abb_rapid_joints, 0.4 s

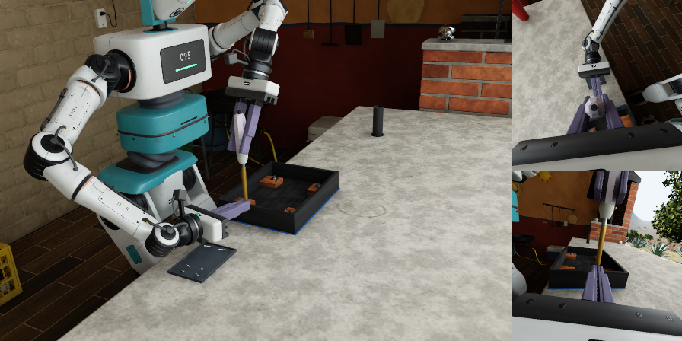R joints 44 65 -85 82 2 60 -132, 432 -189 81, 21 97 -8, 98 -21 0, 2. L joints 116 -7 -112 70 -40 57 140, 431 -192 237, -9 -42 -90, -98 21 0, 28. Torso joints 334. Base. Camera 1050 -1151 637, -48 80 -38, 87 49 -5
T_ROB_R: MoveAbsJ [44.0,64.6,-84.6,82.5,2.4,60.2,-131.9], vmax, fine, tool0;
T_ROB_R: g_MoveTo 1.8;
T_ROB_L: MoveAbsJ [115.6,-7.1,-111.6,69.9,-40.5,57.3,139.7], vmax, fine, tool0;
T_ROB_L: g_MoveTo 28.3;
Set_torso [334.4];
Set_base [0.0,0.0,0.0];

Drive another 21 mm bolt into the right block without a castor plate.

T_ROB_R: g_MoveTo 0.4;
T_ROB_L: MoveAbsJ [115.1,-6.7,-111.9,70.6,-40.8,56.3,139.7], vmax, fine, tool0;
T_ROB_L: g_MoveTo 0.0;
Set_base [0.0,-0.1,0.0];
